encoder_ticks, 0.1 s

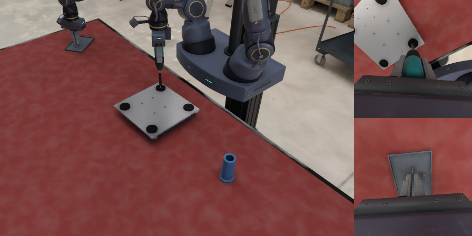R joints 18 55 -51 56 29 67 87, 487 -588 30, 0 0 -100, 60 -80 0, 5. L joints -37 29 0 96 -17 68 10, 396 5 193, 0 0 -100, -58 -81 0, 35. Torso joints 431. Base. Camera 1029 912 872, -46 -58 -67, -79 62 0
2255,2670,1465,2686,2376,2809,3039,5,1626,2377,2047,3143,1850,2824,2157,35,431,0,0,2048

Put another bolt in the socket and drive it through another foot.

2255,2670,1466,2686,2376,2809,3038,8,1626,2371,2047,3150,1850,2823,2157,1,431,0,0,2048
